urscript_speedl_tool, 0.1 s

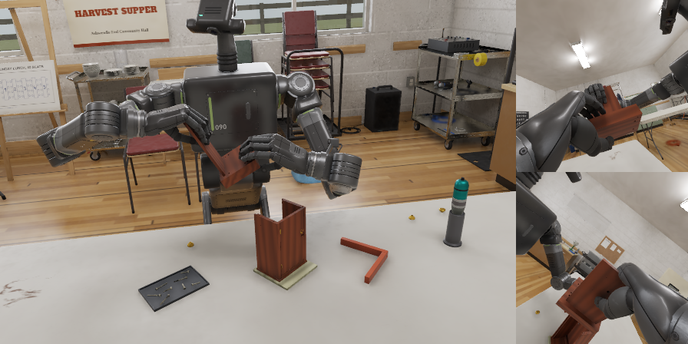R -149 303 909, 63 75 20, 71 -66 23, 0, tips 15 40 123, 19 55 124, 4 54 124, -13 52 122, -27 53 109. L -34 360 911, -86 40 31, 47 87 16, 44, tips 15 -17 124, 21 -76 125, 4 -77 125, -12 -77 122, -27 -79 109. Base. Camera 654, -2 40 92, 100 5 0

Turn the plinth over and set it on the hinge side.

speedl(in_tool([0.000, -0.002, -0.004, 0.00, 0.00, 0.00]), a=5) # right
rq_move(255) # right
set_thumb([0.000, 0.000, 0.000]) # right
set_index([0.000, 0.000, 0.000]) # right
set_middle([0.000, 0.000, 0.000]) # right
set_ring([0.000, 0.000, 0.000]) # right
set_little([0.000, 0.000, 0.000]) # right
speedl(in_tool([-0.003, -0.004, 0.068, 0.00, 0.00, 0.00]), a=5) # left
rq_move(137) # left
set_thumb([0.000, 0.000, 0.000]) # left
set_index([0.000, 0.000, 0.000]) # left
set_middle([0.000, 0.000, 0.000]) # left
set_ring([0.000, 0.000, 0.000]) # left
set_little([0.000, 0.000, 0.000]) # left
set_base([0.000, 0.000, 0.00])
